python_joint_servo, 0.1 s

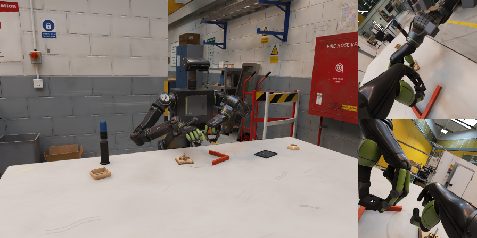R joints 31 41 -30 117 9 -52 57, 585 -191 85, 62 25 -74, 78 -9 62, 10, tips 17 30 107, 18 65 108, 6 44 74, -10 40 66, -21 39 60. L joints 83 2 -64 56 95 -80 -45, 534 -96 98, 1 0 -100, 9 100 0, 27, tips 16 -27 124, 24 -70 125, 6 -68 125, -10 -43 56, -22 -42 51. Torso joints 249. Base. Camera 1742 -748 468, -92 35 -19, 35 94 1
right.servo_j([0.535, 0.722, -0.519, 2.040, 0.164, -0.904, 0.993])
right.gripper.move(0.010)
right.move_thumb(0.017, 0.030, 0.107)
right.move_index(0.018, 0.065, 0.108)
right.move_middle(0.006, 0.044, 0.074)
right.move_ring(-0.010, 0.040, 0.066)
right.move_little(-0.021, 0.039, 0.060)
left.servo_j([1.447, 0.029, -1.113, 0.972, 1.655, -1.390, -0.777])
left.gripper.move(0.027)
left.move_thumb(0.016, -0.027, 0.124)
left.move_index(0.024, -0.070, 0.125)
left.move_middle(0.006, -0.068, 0.125)
left.move_ring(-0.010, -0.043, 0.056)
left.move_little(-0.022, -0.042, 0.051)
torso.move(0.249)
base.move(0.000, 0.000, 0.000)

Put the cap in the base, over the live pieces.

right.servo_j([0.537, 0.720, -0.520, 2.041, 0.163, -0.907, 0.993])
right.gripper.move(0.009)
right.move_thumb(0.017, 0.029, 0.107)
right.move_ring(-0.010, 0.040, 0.065)
right.move_little(-0.021, 0.039, 0.059)
left.servo_j([1.447, 0.032, -1.112, 0.976, 1.655, -1.390, -0.777])
left.gripper.move(0.012)
left.move_thumb(0.016, -0.036, 0.121)
left.move_index(0.024, -0.067, 0.125)
left.move_middle(0.006, -0.062, 0.123)
left.move_ring(-0.010, -0.043, 0.055)
left.move_little(-0.021, -0.042, 0.051)
base.move(0.007, -0.054, 0.002)
